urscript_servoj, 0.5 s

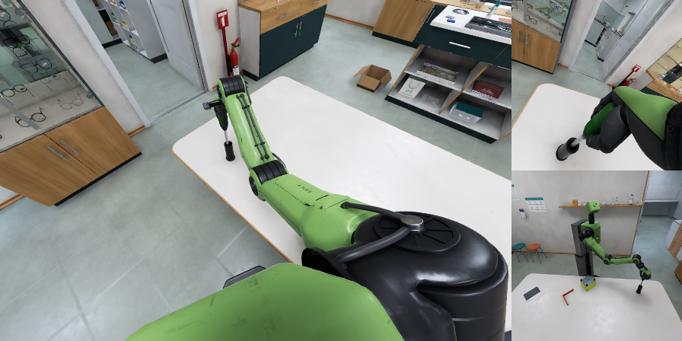R joints 46 -3 72 -80 -1, 704 -124 999, 0 2 -100, 100 5 1, 28, tips 16 23 124, 24 66 125, 7 67 126, -10 43 56. Torso joints 762. Base. Head -22 56. Camera 117 -27 1505, 52 -21 -83, -38 -93 0
servoj([0.7990, -0.0469, 1.2497, -1.3981, -0.0189])
rq_move(180)
set_thumb([0.016, 0.023, 0.124])
set_index([0.024, 0.066, 0.125])
set_middle([0.007, 0.067, 0.126])
set_ring([-0.010, 0.043, 0.056])
set_torso([0.762])
set_base([0.000, 0.000, 0.0000])
set_head([-0.3854, 0.9772])

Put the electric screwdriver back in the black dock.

servoj([0.7414, -0.0445, 1.1302, -1.2176, -0.0316])
rq_move(221)
set_thumb([0.019, 0.055, 0.113])
set_index([0.021, 0.050, 0.120])
set_middle([0.006, 0.052, 0.119])
set_base([0.000, 0.000, 0.0002])
set_head([-0.3847, 0.9745])
